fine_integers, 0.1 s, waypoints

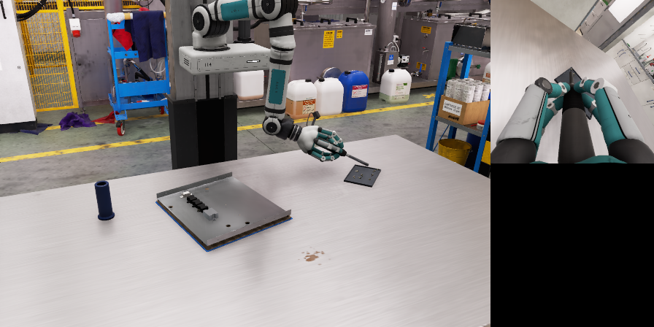R 505 321 68, 50 79 -35, 78 -59 -21, 22, tips 0 -20 146, 19 -8 146, 13 14 145, -8 16 145, -18 -3 145. Base. Camera 1704 -528 650, -85 35 -40, 38 93 0
50453,32086,6769,-19948,-8132,-12144,2160,0,-1964,14596,1864,-770,14568,1282,1387,14542,-806,1595,14482,-1760,-267,14497,0,0,0

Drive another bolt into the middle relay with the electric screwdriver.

51375,33674,5560,-20266,-6370,-11300,2324,-100,1245,12198,-2216,822,10779,-1394,-1886,10892,1218,-1993,10882,2431,449,10700,-7,-58,-2
